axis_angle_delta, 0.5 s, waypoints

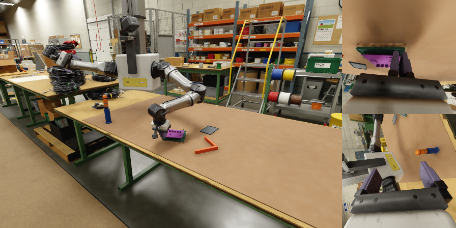R 365 -280 425, -20 84 -50, 44 -38 -82, 92. L 475 366 49, -36 6 -93, -15 -99 0, 6. Base. Camera 1393 707 537, -89 -29 -35, -30 96 -2

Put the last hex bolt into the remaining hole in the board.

right position: 0.0 0.0 0.0; rotation: 0.98 0.12 -0.14 0.4
left position: 0.1 0.0 -0.3; rotation: 0.07 -0.90 -0.42 0.3; gripper: 0.0
base: 0.1 0.0 0.0
